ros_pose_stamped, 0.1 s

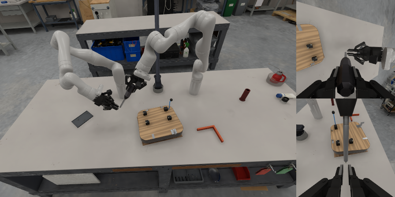R 401 -316 230, 0 68 -74, 100 1 1, 12. L 399 -188 379, 2 -51 -86, 0 -86 51, 30. Camera 1043 -77 929, -71 -2 -71, 2 100 -5
right_pose: {position: {x: 0.4014, y: -0.3164, z: 0.2299}, orientation: {x: -0.654, y: -0.663, z: -0.259, w: 0.255}}
right_gripper: {position: 0.0120}
left_pose: {position: {x: 0.3993, y: -0.1876, z: 0.3791}, orientation: {x: 0.964, y: 0.002, z: 0.012, w: 0.266}}
left_gripper: {position: 0.0305}

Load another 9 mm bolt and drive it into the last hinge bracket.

right_pose: {position: {x: 0.3947, y: -0.3475, z: 0.2312}, orientation: {x: -0.671, y: -0.657, z: -0.240, w: 0.245}}
left_pose: {position: {x: 0.3983, y: -0.1865, z: 0.3790}, orientation: {x: 0.963, y: 0.002, z: 0.012, w: 0.267}}
left_gripper: {position: 0.0196}
